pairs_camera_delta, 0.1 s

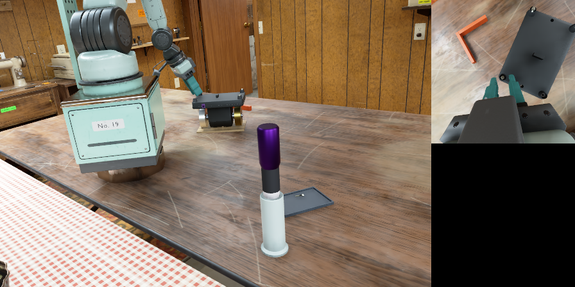R -72 -194 1333, 48 74 47, 42 28 -87, 26. Camera 408, -10 -93 -35

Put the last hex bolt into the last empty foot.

position x=+1 y=-9 z=-4 rotation rx=+0.0 ry=+0.2 rz=+0.1
